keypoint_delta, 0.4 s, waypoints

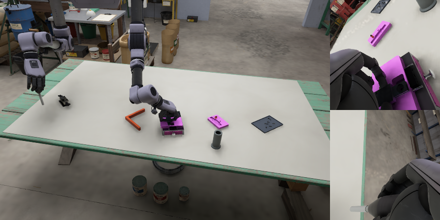R -617 595 1019, -31 95 -10, 67 14 -73, 25, tips 15 26 124, 22 67 126, 5 66 125, -12 59 122, -31 61 109. L 29 778 1002, -1 99 13, -96 2 -29, 11, tips 15 -29 108, 22 -64 109, 5 -45 63, -12 -43 56, -28 -40 51. Base. Camera 827, 1 58 82, 100 -1 0

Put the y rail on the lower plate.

R500499500510502489490498510t505539483i498476491m499488495r500500500l499501500 L501506500511501505491501498t502494498i499506497m500500500r500500500l500500500
